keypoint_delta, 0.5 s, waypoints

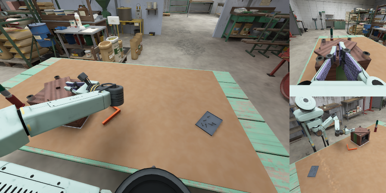R -345 312 395, -93 11 34, 34 -2 94, 6. Base. Head 10 43. Camera 552, 0 68 73, 100 0 0

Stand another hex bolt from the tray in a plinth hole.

R496506500503500506499500494 E500500
